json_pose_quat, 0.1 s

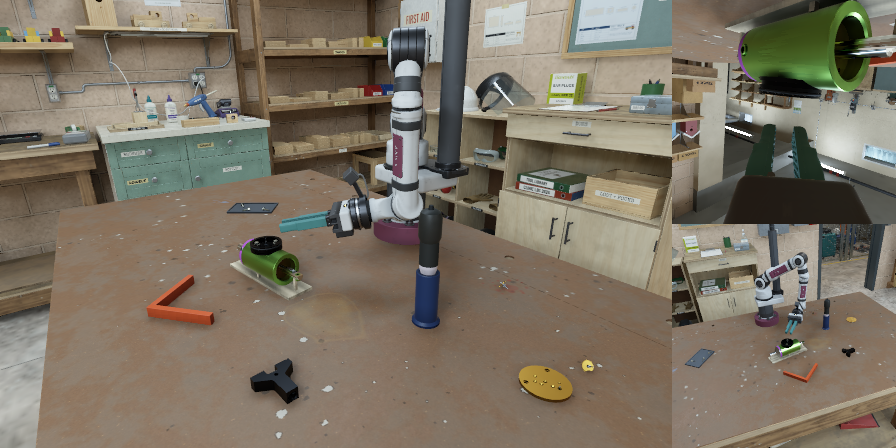R 364 49 119, 79 -59 -17, 60 80 -1, 15. Camera 679 774 408, -48 -80 -35, -85 52 -3
{"arm": {"position": [0.364, 0.049, 0.119], "rotation": [0.608, 0.241, 0.727, -0.207], "gripper": 0.015}}

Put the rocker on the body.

{"arm": {"position": [0.358, 0.053, 0.127], "rotation": [0.609, 0.241, 0.726, -0.208]}}
